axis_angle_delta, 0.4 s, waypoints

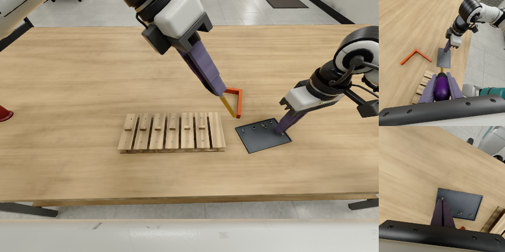R 415 -287 21, 5 3 -100, -31 95 1, 2. L 402 -51 205, 0 -55 -84, -85 -44 29, 31. Base. Camera 142 0 421, 58 0 -82, 0 -100 0

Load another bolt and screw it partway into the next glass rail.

right position: -0.4 0.4 1.2; rotation: 0.27 0.37 -0.89 21.4; gripper: 0.0
left position: 0.0 0.0 0.1; rotation: -0.03 -0.88 -0.47 0.2; gripper: 0.0
base: -0.1 0.0 0.0
